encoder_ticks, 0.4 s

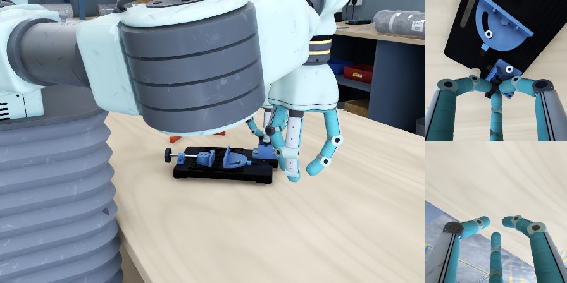R joints 97 73 -85 113 -126 123 -103, 406 -406 199, 0 1 -100, 17 -98 -1, 25, tips 0 -21 147, 18 10 146, -18 10 146. L joints 81 -4 -79 38 -141 109 121, 633 0 74, 0 2 -100, -43 90 1, 12, tips 0 14 132, 15 -8 132, -11 -5 132. Torso joints 308. Base. Camera 47 -841 438, 43 84 -34, 89 -46 -1
3147,2881,1077,3332,609,3447,880,25,0,-21,147,18,10,146,-18,10,146,2970,1998,1151,2476,441,3294,3423,12,0,14,132,15,-8,132,-11,-5,132,308,0,0,2048

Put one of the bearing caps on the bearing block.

3147,2881,1077,3332,609,3447,880,25,0,-21,147,18,10,146,-17,10,146,2959,2002,1144,2492,434,3282,3426,9,0,13,132,12,-7,131,-9,-5,131,308,0,0,2048
